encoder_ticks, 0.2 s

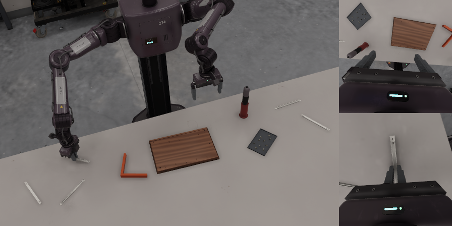R joints 89 68 -123 64 -58 14 34, 450 -567 787, 1 0 -100, -83 55 -1, 9. L joints 127 12 -121 69 -84 41 139, 568 107 1121, 0 0 -100, 0 -100 0, 110. Torso joints 725. Base. Camera 1668 -314 2324, -65 14 -75, 29 95 -7
3062,2817,643,2782,1392,2204,2440,9,3492,2184,675,2834,1087,2513,3631,110,725,0,0,2048

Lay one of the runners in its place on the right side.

3103,2837,651,2810,1347,2188,2422,0,3492,2185,675,2834,1088,2513,3631,110,725,0,0,2048
